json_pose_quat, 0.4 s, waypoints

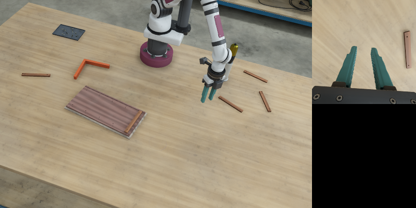R 264 311 837, 0 -1 -100, -70 71 -1, 30. Camera 1196 291 1781, -65 -14 -75, -31 95 9
{"arm": {"position": [0.264, 0.311, 0.837], "rotation": [0.001, 0.379, -0.925, 0.006], "gripper": 0.030}}

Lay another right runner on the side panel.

{"arm": {"position": [0.191, 0.414, 0.805], "rotation": [0.003, 0.540, -0.842, 0.003]}}
